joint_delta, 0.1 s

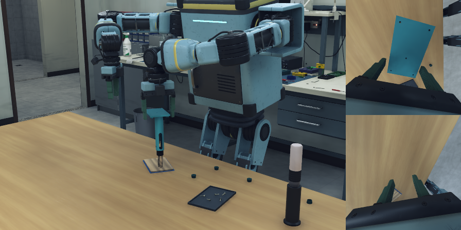R joints 102 63 -104 122 85 -79 -60, 364 -289 231, 0 1 -100, -87 -50 0, 48. L joints 94 14 -98 100 -98 84 -32, 389 9 206, 2 5 -100, -87 49 0, 90. Torso joints 512. Base. Camera 1469 1200 650, -67 -69 -27, -72 70 -1

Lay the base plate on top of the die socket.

L467498476483464471495500 B500500500
